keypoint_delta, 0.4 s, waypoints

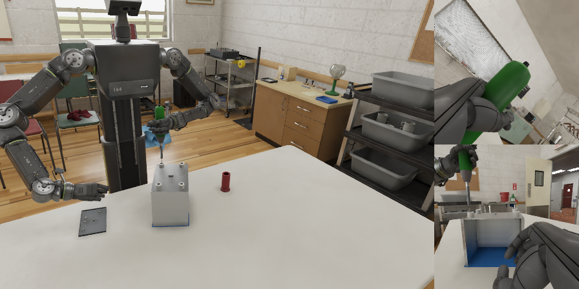R -396 656 890, 38 63 68, 92 -33 -21, 4, tips 15 27 90, 15 51 92, 5 37 62, -8 34 56, -18 33 50. L -239 420 1014, -79 -10 -60, -61 23 76, 0, tips 14 -45 102, 17 -65 105, 3 -38 104, -10 -50 102, -23 -51 91. Base. Camera 791, 2 44 90, 100 -5 0

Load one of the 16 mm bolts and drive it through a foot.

R515491536457558434449562452t500499500m500500500l500500500 L501500500499501500499500500t499474485i500508500m501512493r500500500l500501500 B500500500
